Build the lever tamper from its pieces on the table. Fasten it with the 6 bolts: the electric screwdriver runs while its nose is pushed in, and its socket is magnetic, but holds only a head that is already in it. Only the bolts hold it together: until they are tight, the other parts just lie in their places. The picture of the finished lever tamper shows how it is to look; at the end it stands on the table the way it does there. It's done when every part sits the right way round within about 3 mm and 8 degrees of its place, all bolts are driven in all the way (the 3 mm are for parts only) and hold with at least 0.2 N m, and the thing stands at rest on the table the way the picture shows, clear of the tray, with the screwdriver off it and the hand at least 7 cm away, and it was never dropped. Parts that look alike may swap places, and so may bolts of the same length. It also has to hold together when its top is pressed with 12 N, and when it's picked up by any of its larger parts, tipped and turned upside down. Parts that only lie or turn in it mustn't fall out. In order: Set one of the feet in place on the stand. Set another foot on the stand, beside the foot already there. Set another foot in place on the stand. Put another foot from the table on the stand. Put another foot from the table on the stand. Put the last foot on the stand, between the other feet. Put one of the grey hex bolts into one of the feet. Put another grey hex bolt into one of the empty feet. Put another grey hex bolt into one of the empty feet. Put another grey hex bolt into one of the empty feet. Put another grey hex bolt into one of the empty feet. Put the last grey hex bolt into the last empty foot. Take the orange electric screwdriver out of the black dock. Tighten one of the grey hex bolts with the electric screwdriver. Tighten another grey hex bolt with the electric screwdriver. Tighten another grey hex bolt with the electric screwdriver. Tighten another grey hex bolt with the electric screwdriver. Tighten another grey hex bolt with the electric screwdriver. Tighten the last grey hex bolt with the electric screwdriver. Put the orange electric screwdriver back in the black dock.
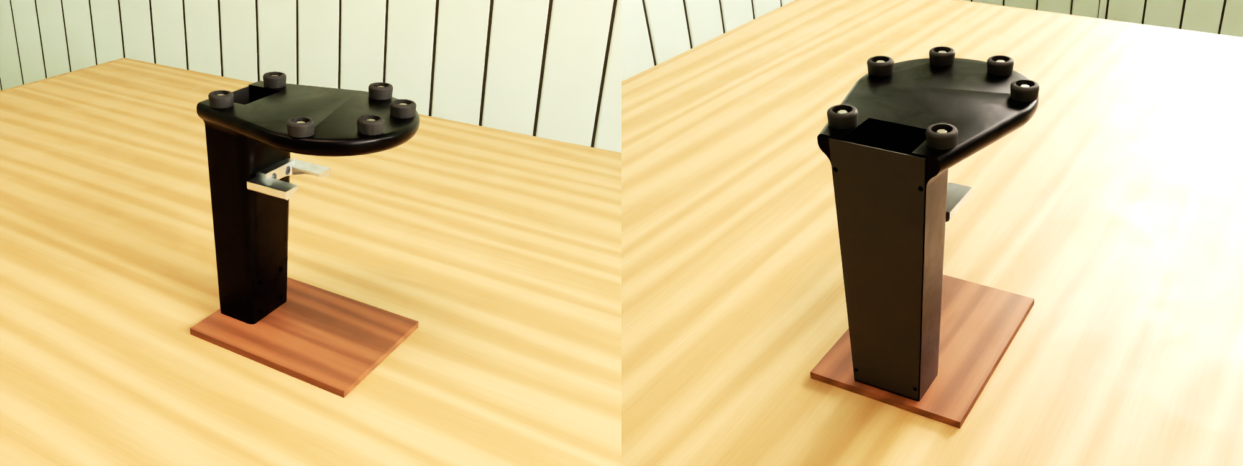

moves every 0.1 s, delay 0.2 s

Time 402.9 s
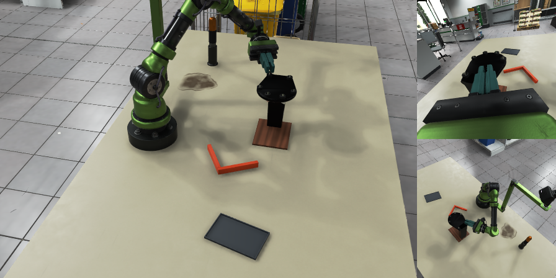C537 R554668564515517403401500485006e496613581

hold
R500500499500499500500
hold
R500500500
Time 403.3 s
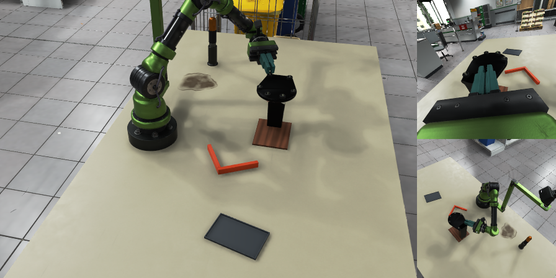C537 R554669564518517403402500482006e496612580

hold
hold
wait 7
R500501500501501500500
hold
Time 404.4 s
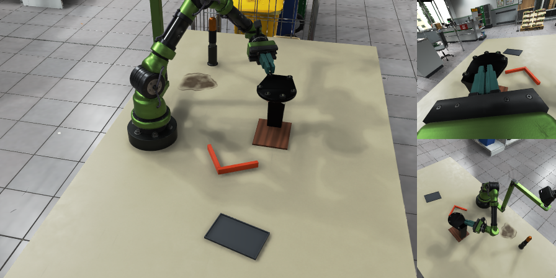C537 R554669564518517403402500482006e496612580

R500501500
R500501500500501500500
hold
hold
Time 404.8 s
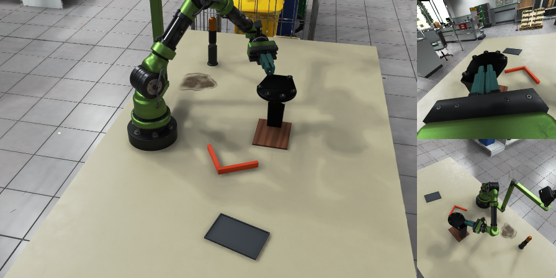C537 R554669564517518403401500483006e496612580

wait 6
R500500500500500500514
hold
hold
hold
hold
hold
